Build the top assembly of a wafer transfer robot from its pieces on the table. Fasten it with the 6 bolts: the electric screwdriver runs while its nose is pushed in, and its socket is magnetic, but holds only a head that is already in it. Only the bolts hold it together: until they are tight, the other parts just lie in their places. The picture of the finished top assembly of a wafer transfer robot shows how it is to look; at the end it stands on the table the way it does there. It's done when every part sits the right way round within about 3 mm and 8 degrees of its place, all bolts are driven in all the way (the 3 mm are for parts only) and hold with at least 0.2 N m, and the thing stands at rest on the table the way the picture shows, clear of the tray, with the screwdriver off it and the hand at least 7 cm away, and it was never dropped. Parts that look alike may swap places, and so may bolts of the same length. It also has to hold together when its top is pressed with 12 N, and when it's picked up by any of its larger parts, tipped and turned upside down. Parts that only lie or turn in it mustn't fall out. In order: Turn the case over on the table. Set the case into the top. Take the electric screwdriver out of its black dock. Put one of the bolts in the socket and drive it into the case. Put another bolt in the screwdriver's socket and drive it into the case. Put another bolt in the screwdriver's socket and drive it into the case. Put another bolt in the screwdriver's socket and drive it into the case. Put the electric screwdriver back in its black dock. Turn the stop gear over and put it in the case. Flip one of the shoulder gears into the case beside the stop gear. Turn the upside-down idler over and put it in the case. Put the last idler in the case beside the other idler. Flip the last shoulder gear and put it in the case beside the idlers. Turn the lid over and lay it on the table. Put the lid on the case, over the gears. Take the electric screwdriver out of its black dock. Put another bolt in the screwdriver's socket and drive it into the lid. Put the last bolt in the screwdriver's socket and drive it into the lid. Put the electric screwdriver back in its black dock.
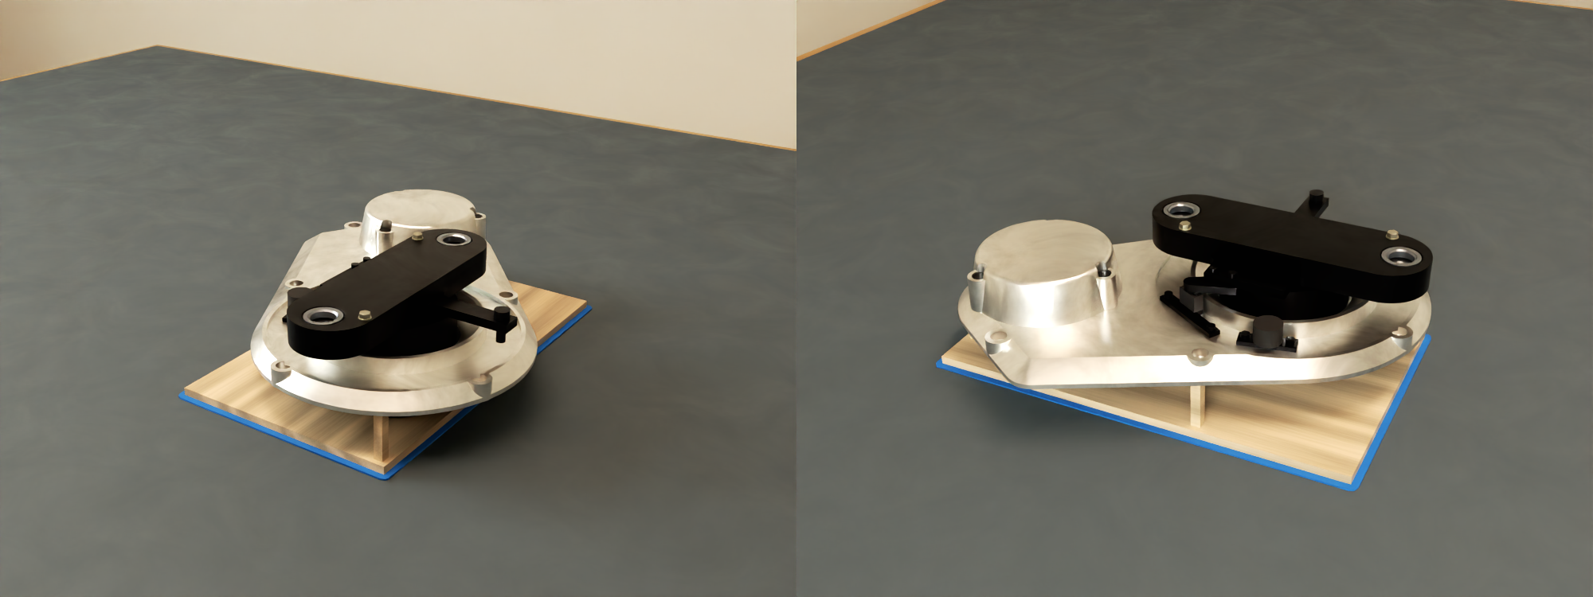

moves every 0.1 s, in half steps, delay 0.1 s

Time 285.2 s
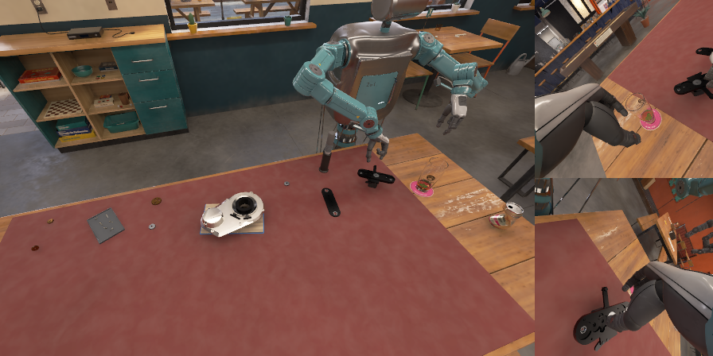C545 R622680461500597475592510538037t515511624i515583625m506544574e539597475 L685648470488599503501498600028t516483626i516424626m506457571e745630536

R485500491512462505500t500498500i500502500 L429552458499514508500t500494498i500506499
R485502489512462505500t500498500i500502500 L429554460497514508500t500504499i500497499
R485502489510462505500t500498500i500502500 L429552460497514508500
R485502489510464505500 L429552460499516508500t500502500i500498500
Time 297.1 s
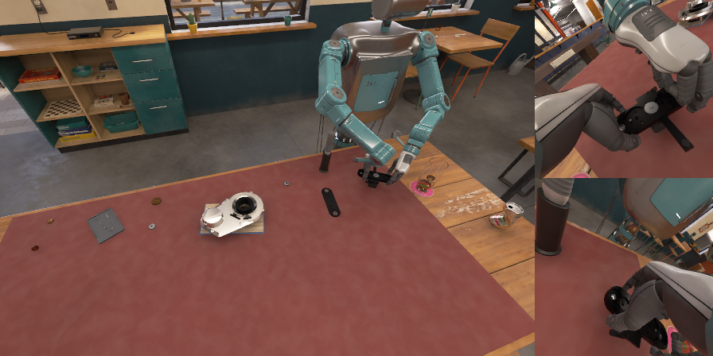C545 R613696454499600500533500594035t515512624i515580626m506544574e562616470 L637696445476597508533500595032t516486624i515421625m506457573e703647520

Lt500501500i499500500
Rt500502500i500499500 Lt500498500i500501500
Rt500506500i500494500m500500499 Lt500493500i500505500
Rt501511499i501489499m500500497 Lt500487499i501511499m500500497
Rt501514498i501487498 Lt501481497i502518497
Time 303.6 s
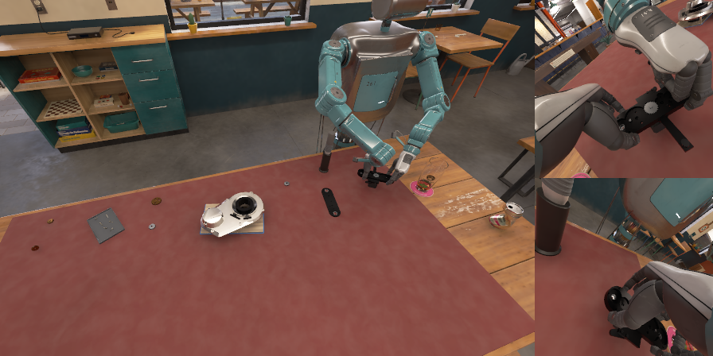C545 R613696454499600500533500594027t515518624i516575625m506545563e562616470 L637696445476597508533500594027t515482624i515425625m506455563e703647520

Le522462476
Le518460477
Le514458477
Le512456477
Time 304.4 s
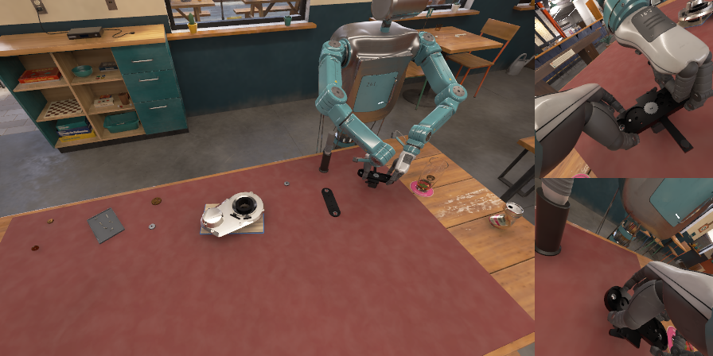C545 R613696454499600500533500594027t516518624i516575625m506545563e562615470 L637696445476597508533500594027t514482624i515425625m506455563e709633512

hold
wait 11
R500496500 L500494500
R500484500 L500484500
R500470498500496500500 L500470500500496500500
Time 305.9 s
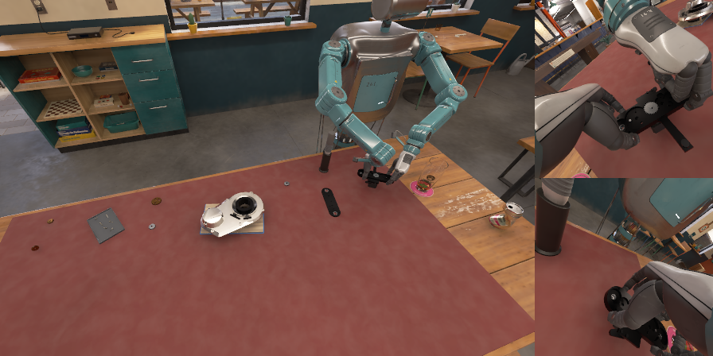C545 R613696454499600500533500594027t516518624i516575625m506545563e562615470 L637695445476597509533500594027t515482624i515425625m506455563e709633512

R498454496500490500500 L500454502500492500500
R497448494500484500500 L501448506500486500500
R497448492500478500500 L503450510500478500500
R497452490500472500500 L505454514500472500500e514486499
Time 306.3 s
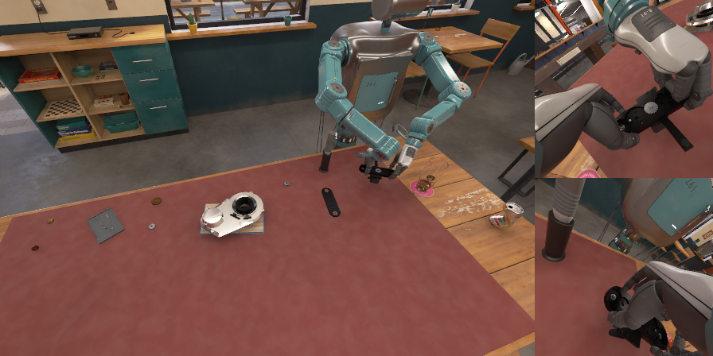C545 R612686452500600500525500597027t516518624i516575625m506545563e561611469 L637687446475597507525500597027t515482624i515425625m506455563e712631512

R499452488500468500500 L505450514500468500500
R499454488500470500500e525472494 L503452512500470500500
R499458488500474500500 L503458510500474500500
R499468492500480500500 L501468508500480500500
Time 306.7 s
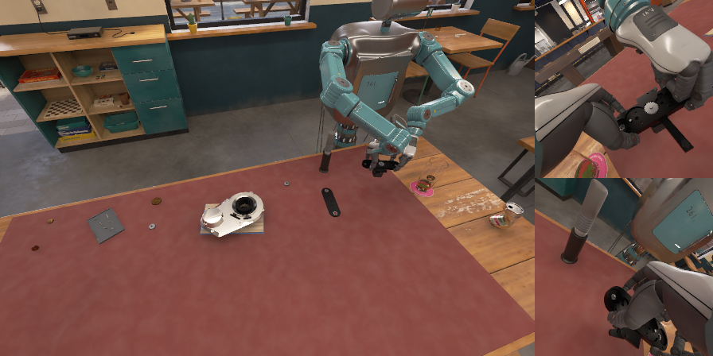C545 R612677450500600500504500600027t516518624i516575625m506545563e565606468 L638677448474597501504500600027t515482624i515425625m506455563e714628512

R500484496
L500494500
hold
hold
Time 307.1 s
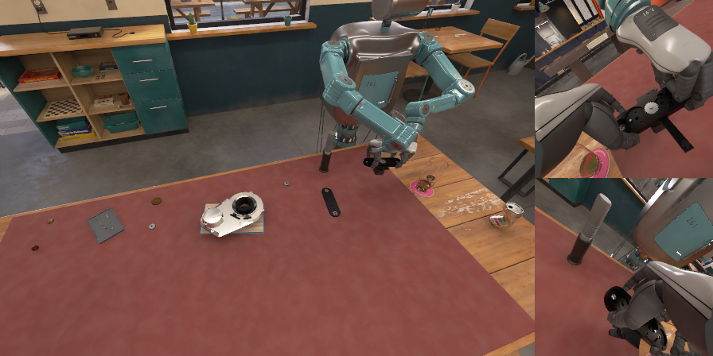C545 R612674449500600500497500600027t516518624i516575625m506545563e567604468 L638674449474597499497500600027t515482624i515425625m506455563e714628511

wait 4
Lt503479495
hold
hold
B500498500
B500494500
B500488500
B500482500
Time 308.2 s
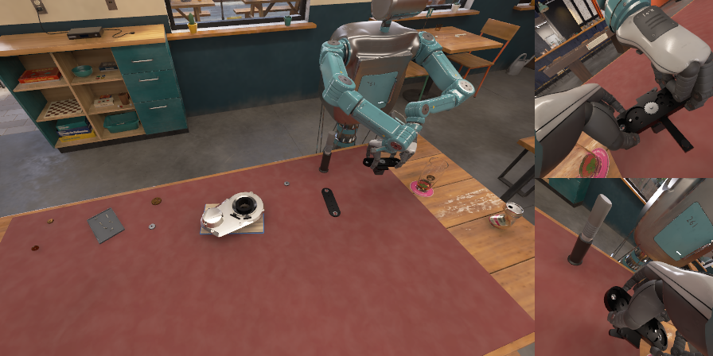C545 R611674448500600500497500600027t516518624i516575625m506545563e566604467 L637674449474597499498500600027t515482624i515425625m506455563e713628511

B500476500
B500471501
B500465501
B500460500
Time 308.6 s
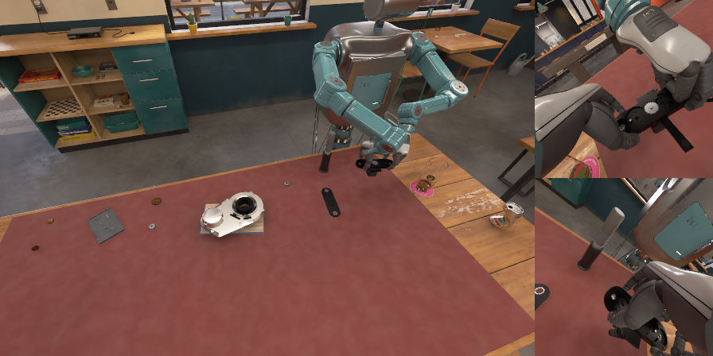C545 R602674446500600500497500600027t516518624i516575625m506545563e556604464 L628674446474597499497500600027t515482624i515425625m506455563e703628508

B500455500
B500451501
B500447501
B500443501
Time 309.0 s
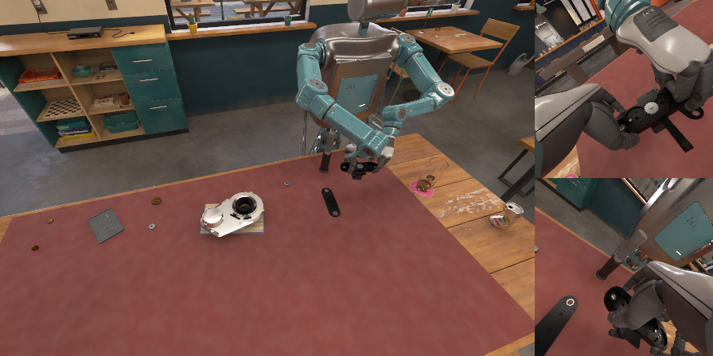C545 R583674440500600500497500600027t516518624i516575625m506545563e538604459 L609674440474597499497500600027t515482624i515425625m506455563e684628503

B500440501
B500436501
B500434500
B500432500
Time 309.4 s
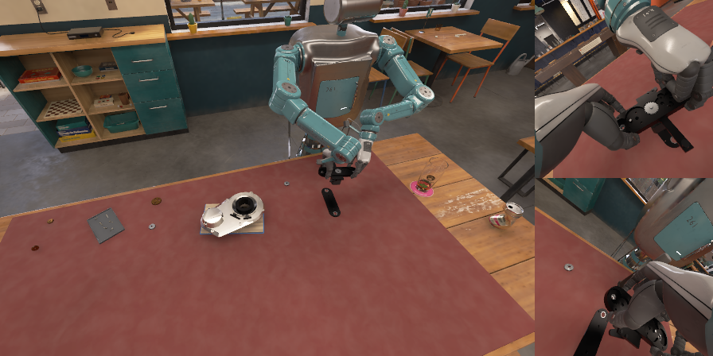C545 R558674432500600500497500600027t516518624i516575625m506545563e513604451 L584674433474597499497500600027t515482624i515425625m506455563e659628496

B500430501
B500428501
B500428501
B500428501
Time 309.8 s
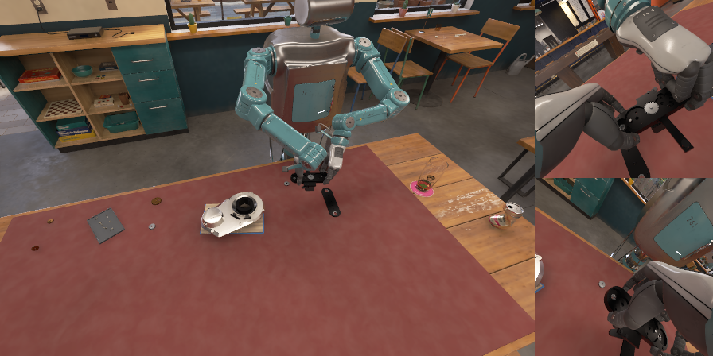C545 R528674424500600500497500600027t516518624i516575625m506545563e483604442 L554674424474597499497500600027t515482624i515425625m506455563e629628487

B500428501
B500429501
B500430501
B500431501
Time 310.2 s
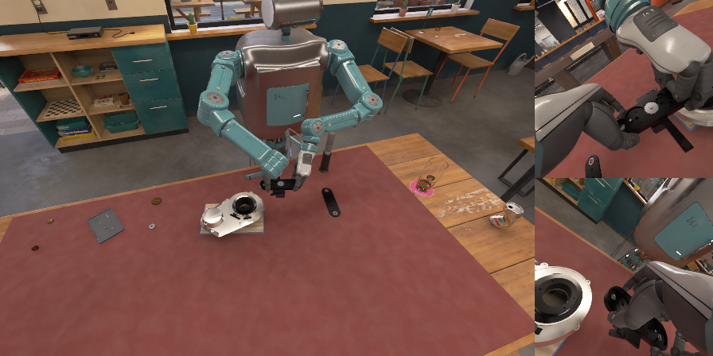C545 R498674414500600500496500600027t516518624i516575625m506545563e453604433 L524674415474597499497500600027t515482624i515425625m506455563e599628478

B500434501
B500437501
B500440500
Rt500518497 B500443500
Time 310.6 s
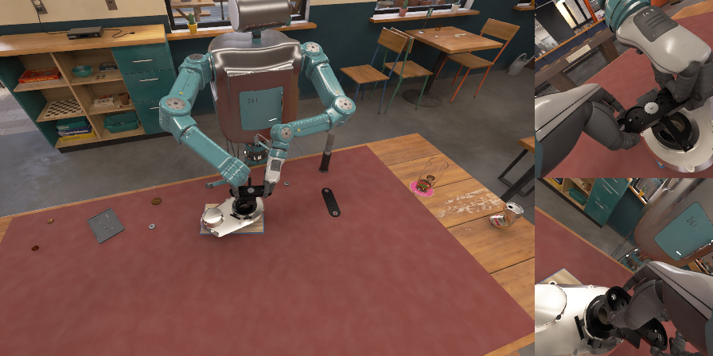C545 R470674406500600500496500600027t516518624i516575625m506545563e425604424 L496674406474597499496500600027t515482624i515425625m506455563e571628470

B501447501
B501451501
Rt500519496 B500456501
B500460500
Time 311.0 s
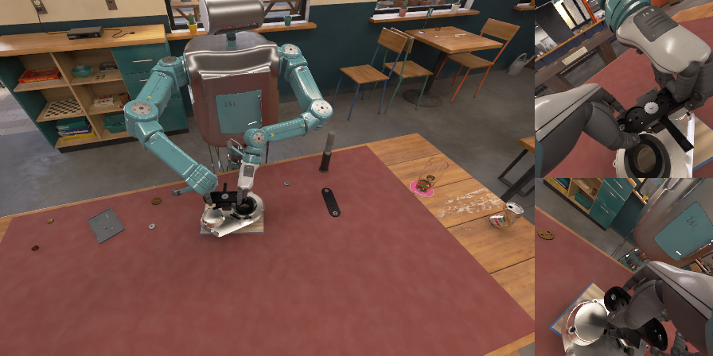C545 R448674398500600500496500600027t515517624i516575625m506545563e402604417 L473674399474597499496500600027t515482624i515425625m506455563e548628462

B500465500
B500471500
B500477501
R502496502 B500483501
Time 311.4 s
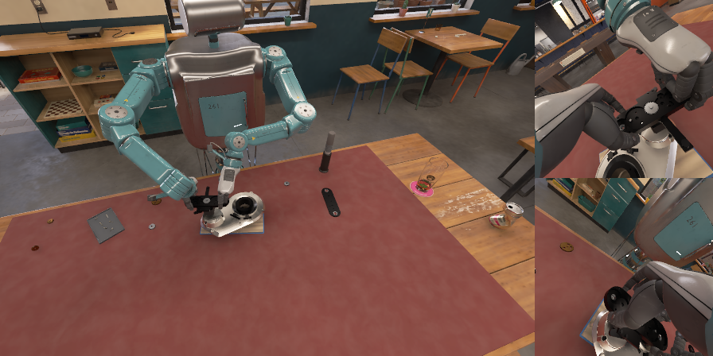C545 R432674394500600500496500600027t515518624i516575625m506545563e387604412 L458674394474597499496500600027t515482624i515425625m506455563e533628458

B500489500
B500494500
hold
hold
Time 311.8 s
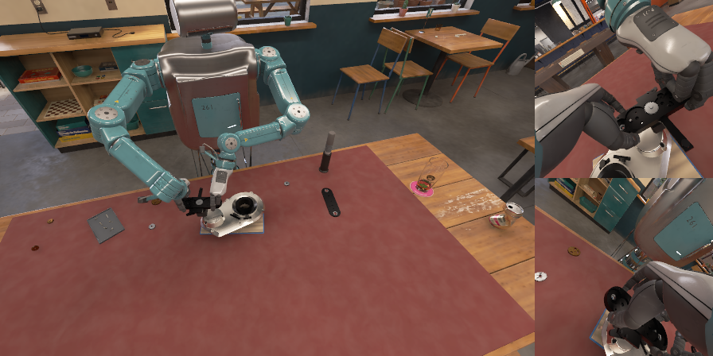C545 R427674392500600500496500600027t515518624i516575625m506545563e382604410 L453674393474597499496500600027t515482624i515425625m506455563e528628456

hold
hold
hold
hold
hold
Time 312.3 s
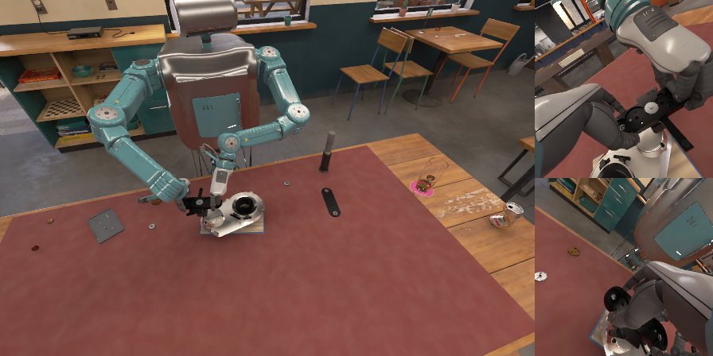C545 R428674392500600500496500600027t515518624i516575625m506545563e382604410 L454674393474597499496500600027t515482624i515425625m506455563e528628456

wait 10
Lt502479495
hold
hold
R504498502 L504498502
R515498507 L515498507
R531498515 L529500513
R542498520 L541500518
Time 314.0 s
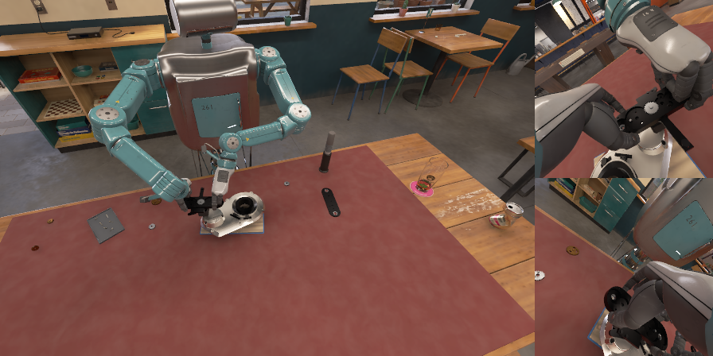C545 R430674393500600500496500600027t515518624i516575625m506545563e383604410 L456674394474597499496500600027t515482624i515425625m506455563e529628457

R548498524500500500500 L546500520
R550498524 L548498520
R550500524e534500501 L550498520500502500500
R550500522500500500500 L550500522
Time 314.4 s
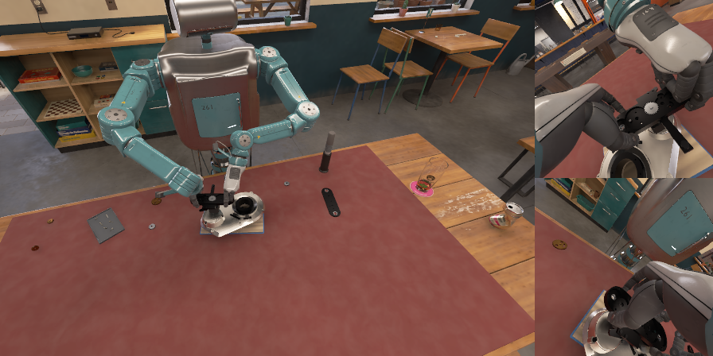C545 R440674398500600500496500600027t516518624i516575625m506545563e388605410 L465675398474597499496500600027t514482624i515425625m506455563e538628462

R550500522 L550502522e546492530
R550502522 L550502522
R548502522 L550500520
R548502522500500500500 L550502520
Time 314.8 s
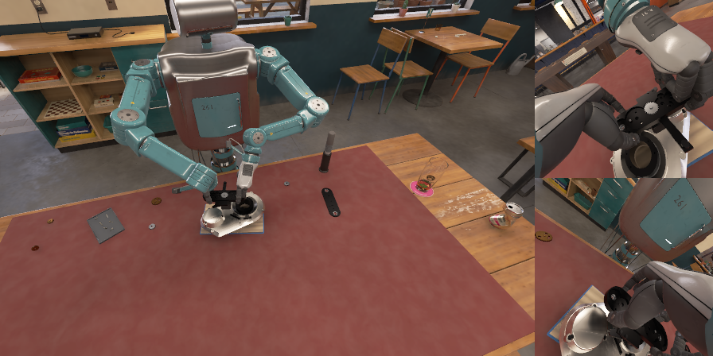C545 R450675402500600500496500600027t516518624i516575625m506545563e397606411 L476675402474597499497500600027t515482624i515425625m506455563e548627468

R548502522500502500500 L548500520
R548502522e543502510 L548500520
R546500520 L546500520500502500500
R541500516 L541502516
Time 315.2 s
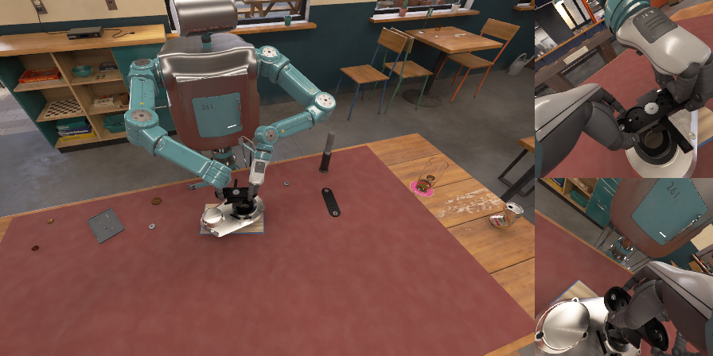C545 R461676407499600500497500600027t515518624i516575625m506545563e405608413 L486676407474597499497500600027t515482624i515425625m506455563e556626476

R531502513 L531504513
R515500507 L516502505
R504498502 L504498502
hold
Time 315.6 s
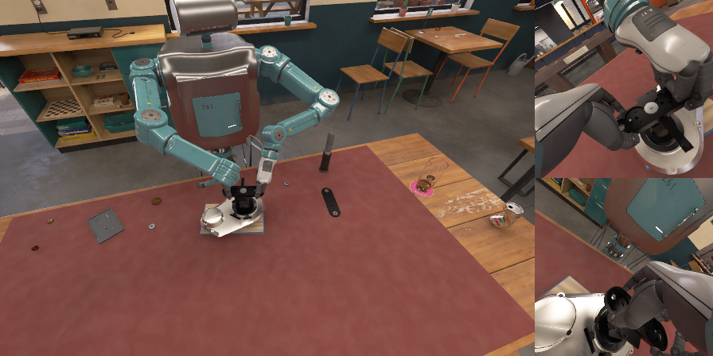C545 R466676409499600500497500600027t515518624i516575625m506545563e411609415 L492677409474597499498500600027t515482624i515425625m506455563e560625481

hold
hold
hold
L500498500
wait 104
Lt503479495
hold
hold
hold
hold
hold
hold
hold
hold
hold
hold
hold
hold
hold
L500500500
R500502500 L500504502500498502500
